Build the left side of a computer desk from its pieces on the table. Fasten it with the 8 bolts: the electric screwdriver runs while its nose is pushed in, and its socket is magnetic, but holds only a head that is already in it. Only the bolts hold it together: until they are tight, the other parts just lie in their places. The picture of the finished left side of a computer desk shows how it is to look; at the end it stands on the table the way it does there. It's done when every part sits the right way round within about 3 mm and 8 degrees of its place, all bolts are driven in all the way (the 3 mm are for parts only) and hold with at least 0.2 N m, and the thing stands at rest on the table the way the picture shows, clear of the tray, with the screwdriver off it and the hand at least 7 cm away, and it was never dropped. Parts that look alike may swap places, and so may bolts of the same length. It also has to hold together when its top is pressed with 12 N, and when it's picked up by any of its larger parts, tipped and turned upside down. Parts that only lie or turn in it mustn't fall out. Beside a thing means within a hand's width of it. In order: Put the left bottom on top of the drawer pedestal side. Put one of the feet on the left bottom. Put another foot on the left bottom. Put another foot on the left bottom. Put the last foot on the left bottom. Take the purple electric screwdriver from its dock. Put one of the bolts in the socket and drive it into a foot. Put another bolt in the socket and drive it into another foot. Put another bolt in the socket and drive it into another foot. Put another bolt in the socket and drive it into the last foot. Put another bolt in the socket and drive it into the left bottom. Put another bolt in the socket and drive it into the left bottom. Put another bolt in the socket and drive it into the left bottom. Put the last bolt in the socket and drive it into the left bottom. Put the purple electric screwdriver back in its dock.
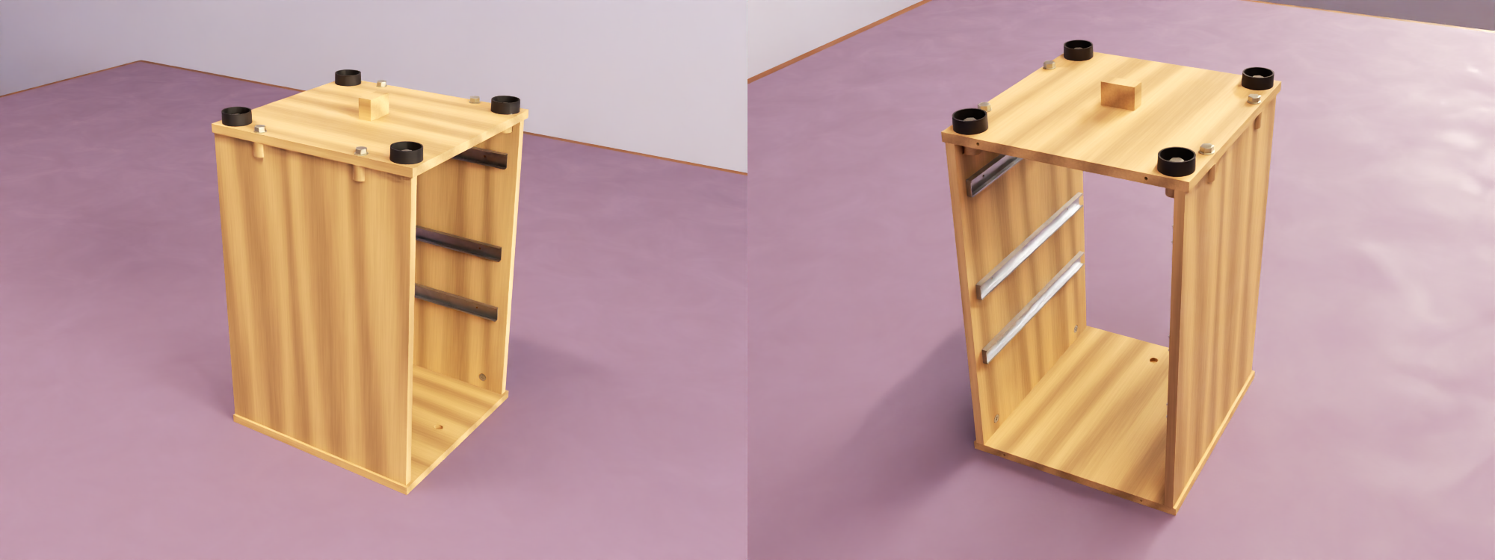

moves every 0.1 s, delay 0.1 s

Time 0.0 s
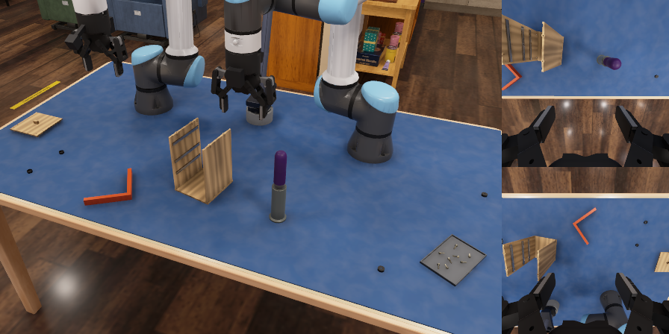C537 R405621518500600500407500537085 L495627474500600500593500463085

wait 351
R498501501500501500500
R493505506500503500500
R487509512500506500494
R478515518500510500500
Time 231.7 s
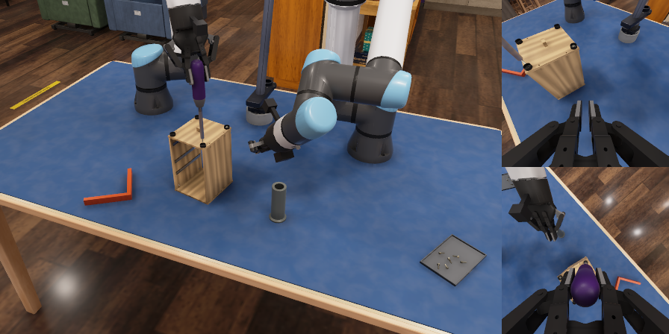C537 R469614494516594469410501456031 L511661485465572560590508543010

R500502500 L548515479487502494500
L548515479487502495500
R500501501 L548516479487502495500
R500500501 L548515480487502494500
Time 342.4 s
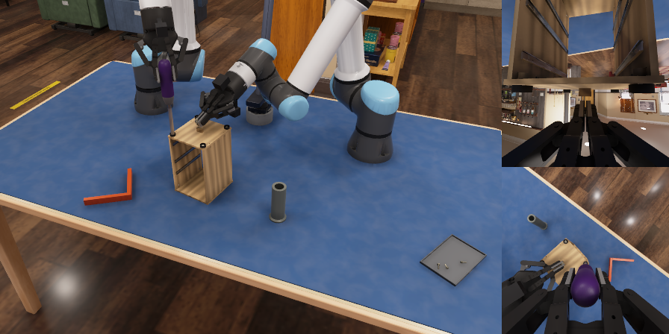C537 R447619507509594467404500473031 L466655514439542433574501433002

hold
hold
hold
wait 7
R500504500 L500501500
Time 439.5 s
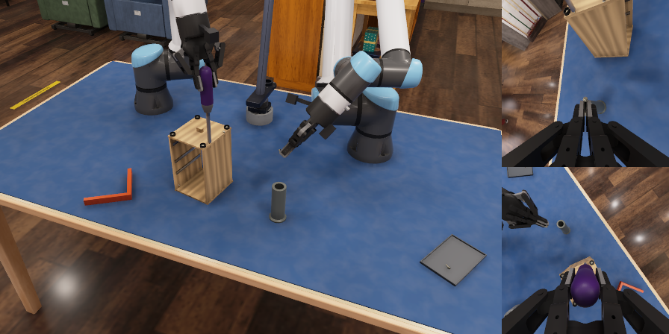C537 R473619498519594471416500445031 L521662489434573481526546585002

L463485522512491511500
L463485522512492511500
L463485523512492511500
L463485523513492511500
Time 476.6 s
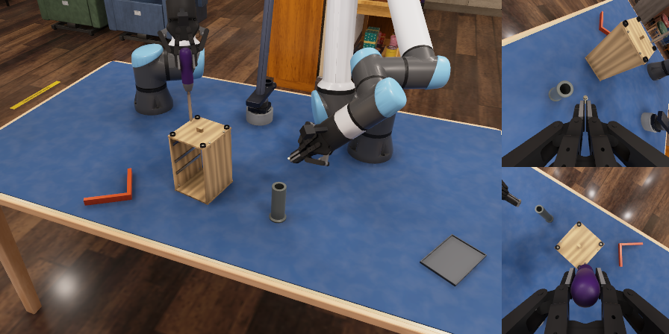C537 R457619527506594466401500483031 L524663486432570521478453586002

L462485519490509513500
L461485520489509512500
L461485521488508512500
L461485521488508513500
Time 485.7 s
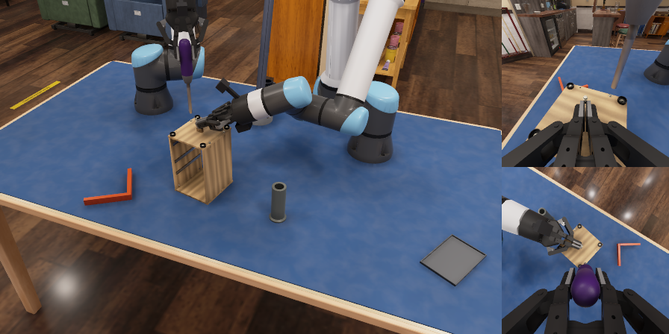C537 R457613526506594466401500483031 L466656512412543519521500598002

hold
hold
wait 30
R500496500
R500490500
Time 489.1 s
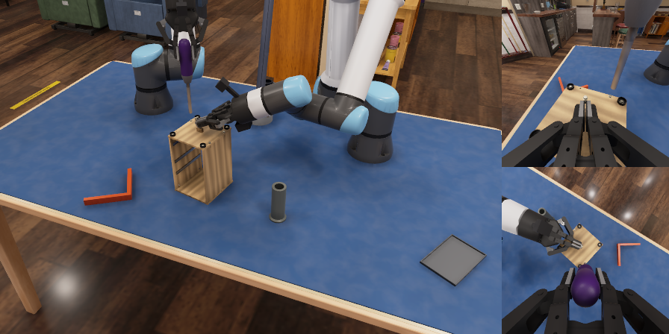C537 R457613526506594466401500483031 L466655512412543519521500598002

R501483499500499500500
R502475496500497500500
R504475491501493500500
R506486485501488500500
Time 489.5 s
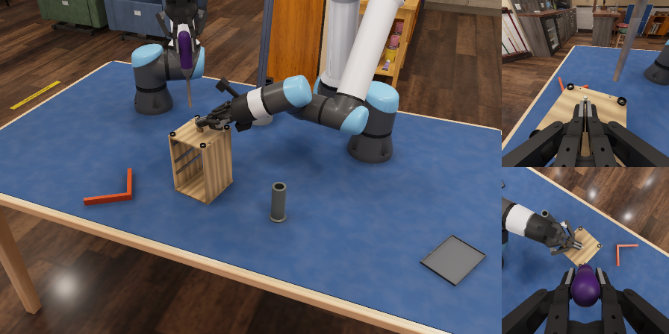C537 R458606526506594466402500481031 L466655512412543519521500598002

R508497482500485500500
R508501481500484500500
R508500482500484500500
R506500485499487499500
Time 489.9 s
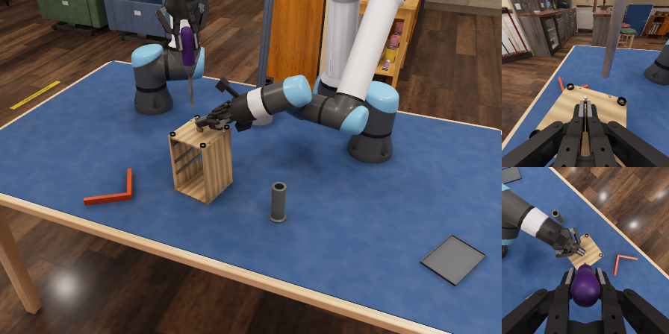C537 R461603517513594470409499458031 L466655512412543519521500598002

R504500489499491499500
R503500493499494500500
R502500496500496500500
hold
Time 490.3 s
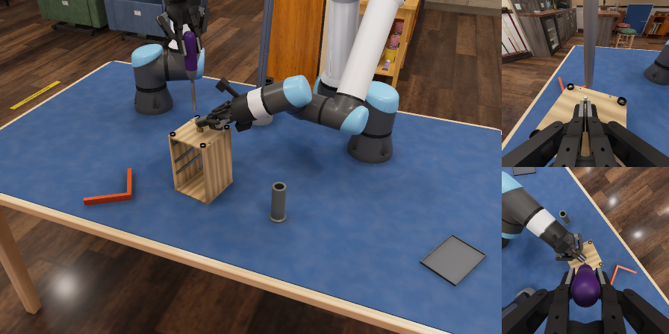C537 R463603513518594471416499446031 L466655512412543519521500598002

R500499499500499500500
hold
hold
hold
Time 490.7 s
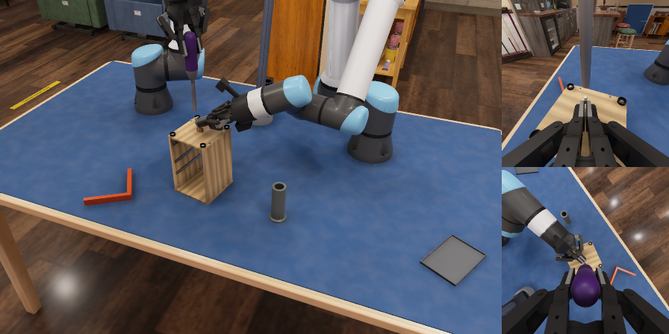C537 R463603513518594471416499445031 L466655512412543519521500598002

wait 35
R500500500500499500500
R500501500500497500500
R500504500500494500500
R500506500500489500500
R501507500500487500500
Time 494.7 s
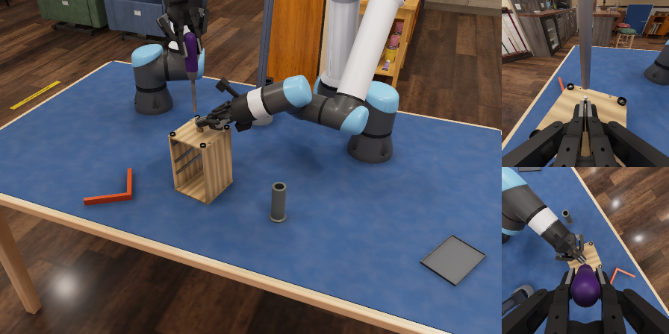C537 R463605513520594472420499439031 L466655512412543519521500598002

R501507501500489499500
R500506500500491499500
R500503500500494500500 L500499500
R500501500
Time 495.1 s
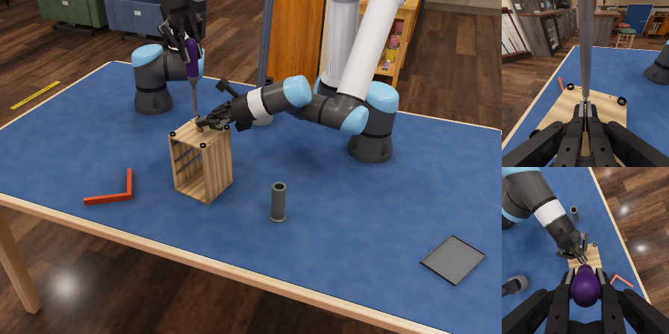C537 R464608513525594476430500428031 L466655512412543519521500598002

R500500501500498500500
hold
hold
hold
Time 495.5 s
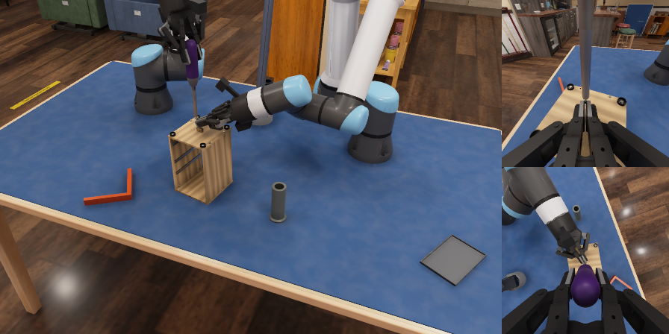C537 R464608513526594477433500426031 L466655512412543519521500598002

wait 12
R499500500
R499502500
R500503500
R500501500
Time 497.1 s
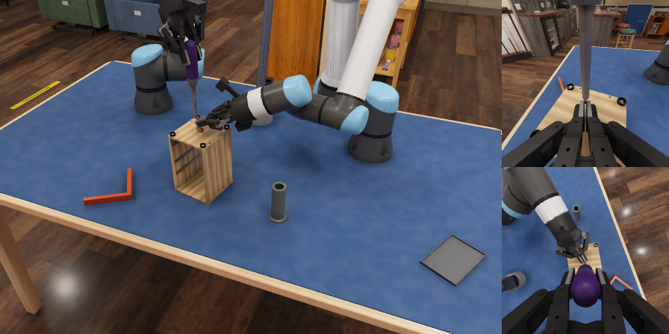C537 R463609513526594477433500426031 L466655513412543519521500598002

hold
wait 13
L500501500500500500514
L500501500500500500504
L500500500
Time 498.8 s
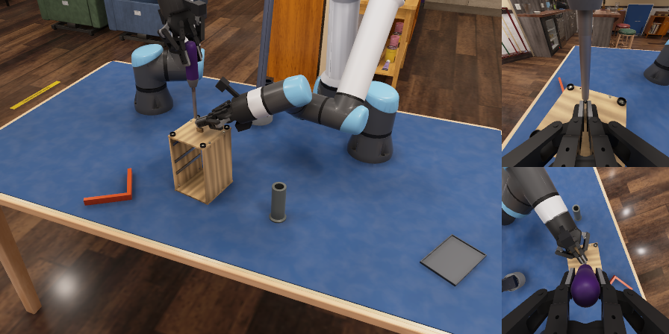C537 R463609513526594477433500426031 L466655513412543519521500598020

hold
R499499500
R496494500
R491489500
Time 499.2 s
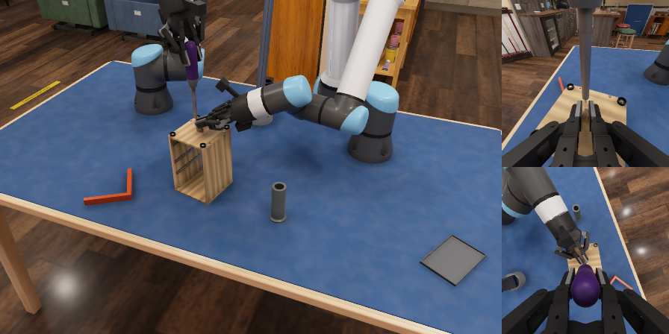C537 R463609513526594477433500426031 L466655513412543519521500598010

R479495501
R470504501
R473510500
R481512500
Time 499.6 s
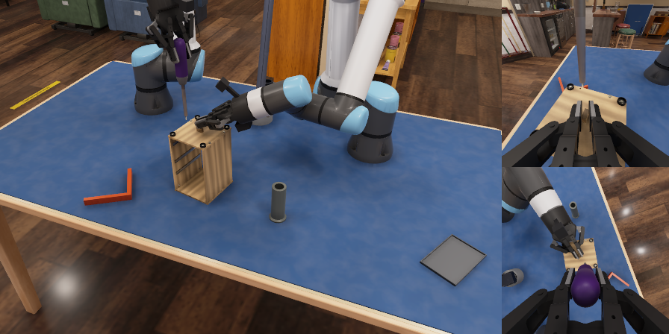C537 R455608513526594477433500426031 L466655513412543519521500598010

R490511500
R495508500499500500500
R498505501
R499504501 L500500500500500500490
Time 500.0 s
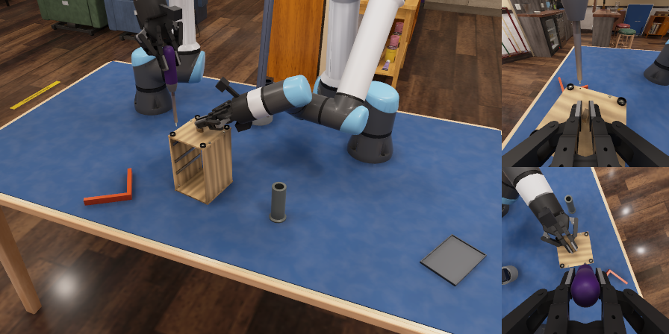C537 R449613513526594476433500426031 L466655513412543519521500598010

R499503500
R499503500
R500502500
R500501500
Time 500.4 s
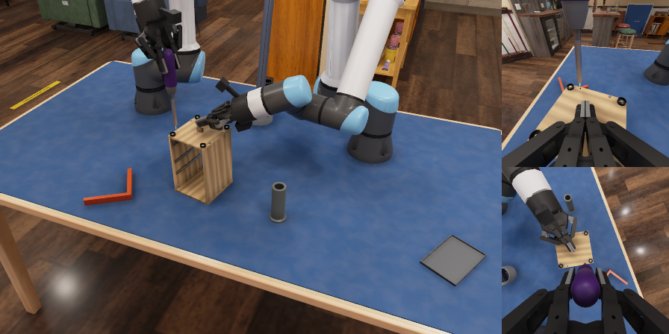C537 R449615513526594476433500426031 L466655513412543519521500598000

hold
R500500500
R500500500
hold
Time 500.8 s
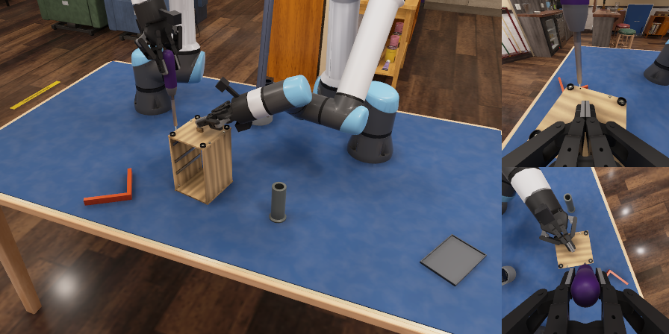C537 R449615513526594476433500426031 L466655513412543519521500598000

hold
hold
hold
hold
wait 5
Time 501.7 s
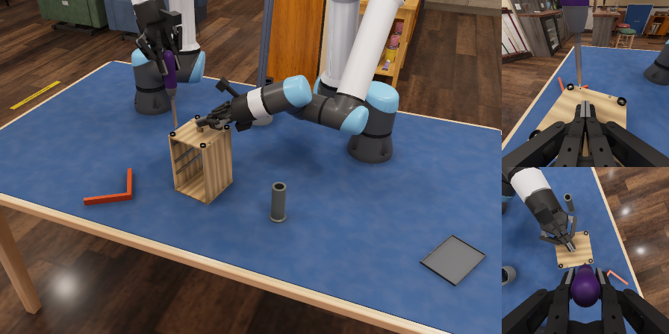C537 R449615513526594476433500426031 L466655513412543519521500598000

hold
hold
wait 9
R500500500
hold
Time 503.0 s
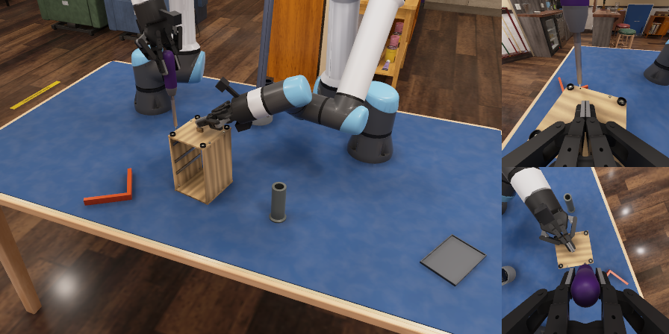C537 R449615513526594476433500426031 L466655513412543519521500598000

R500501501
R500501501
R500502500
R500502500
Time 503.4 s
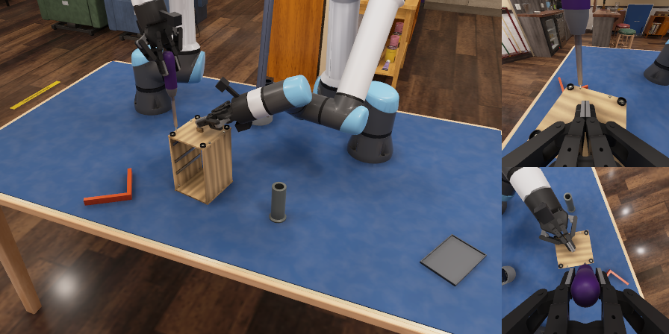C537 R449616513526594476433500426031 L466655513412543519521500598000

hold
R500500500
hold
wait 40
R500502500 L500501500
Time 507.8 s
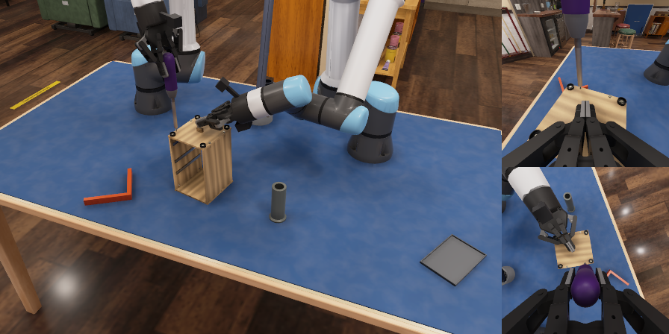C537 R449617513526594476433500426031 L466655513412543519521500598000

R500504500 L500503500
R500506500 L500504500
R500506501 L500504500
R500506500 L500505500
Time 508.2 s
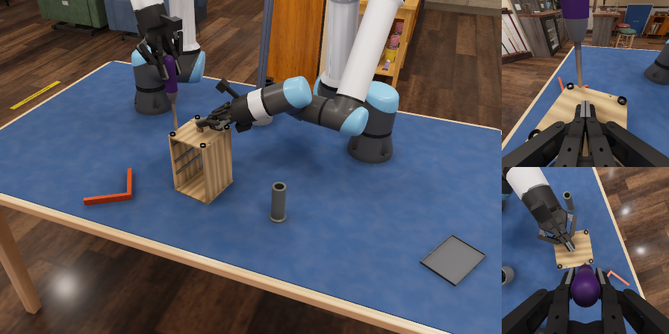C537 R449619513526594476433499426031 L466656513411542519521500598000

R500504500 L500506500
hold
R500504500
hold
